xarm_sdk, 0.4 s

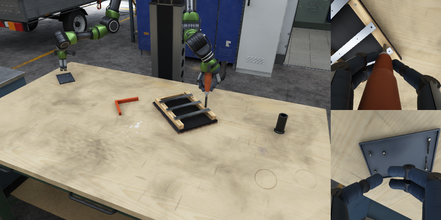R 511 -485 53, 7 -11 -99, 69 72 -3, 8, tips 0 -13 129, 12 11 130, -12 12 130. L 601 508 157, 2 0 -100, -13 99 0, 19, tips 0 16 144, 12 -20 146, -12 -20 146. Base. Camera 1759 776 764, -78 -33 -53, -39 92 0
right.set_servo_cartesian([510.9, -485.3, 53.1, -178.2, 7.5, 136.4])
right.set_gripper_position(51)
right.move_thumb(0.0, -13.2, 129.2)
right.move_index(11.5, 11.3, 130.2)
right.move_middle(-11.5, 11.6, 130.4)
left.set_servo_cartesian([601.3, 508.5, 157.1, -179.8, 1.0, -172.7])
left.set_gripper_position(130)
left.move_thumb(0.0, 16.5, 144.0)
left.move_index(11.5, -20.3, 146.1)
left.move_middle(-11.5, -19.6, 146.2)
base.move(0.0, 0.0, 0.0)

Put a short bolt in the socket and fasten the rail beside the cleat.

right.set_servo_cartesian([510.6, -485.6, 53.1, -178.1, 7.5, 136.4])
right.set_gripper_position(52)
right.move_index(11.5, 11.9, 130.0)
right.move_middle(-11.5, 11.9, 130.4)
left.set_servo_cartesian([601.0, 507.8, 148.7, -179.9, 1.0, -172.7])
left.set_gripper_position(32)
left.move_thumb(0.0, -3.8, 134.3)
left.move_index(11.5, -2.8, 139.3)
left.move_middle(-11.5, -2.8, 140.1)
base.move(0.0, -0.1, 0.0)
